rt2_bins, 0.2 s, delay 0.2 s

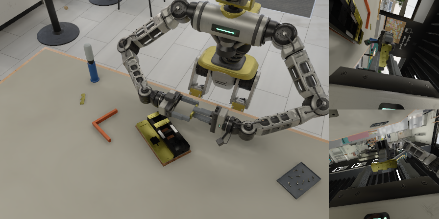R 400 -12 925, 0 100 1, -100 0 0, 83. L 400 8 924, 0 -100 0, 0 0 100, 24. Base. Camera 1163 249 1799, -61 -30 -74, -45 89 0

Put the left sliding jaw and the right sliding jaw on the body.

0 128 128 128 128 128 128 156 128 128 128 128 128 128 255 128 128 128
